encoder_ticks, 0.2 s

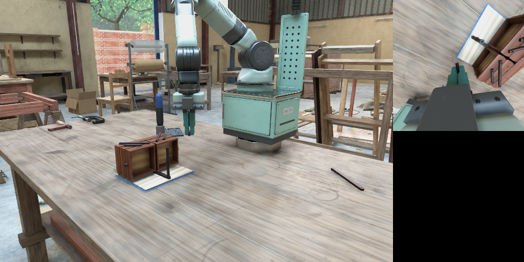R joints 29 46 44 118 -53 38 11, 417 12 151, -1 1 -100, 65 -76 -1, 6. Camera 1030 668 389, -68 -69 -26, -71 70 -1
2373,2571,2547,3392,1444,2484,2168,6

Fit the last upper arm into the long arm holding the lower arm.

2442,2585,2561,3346,1462,2520,2049,4
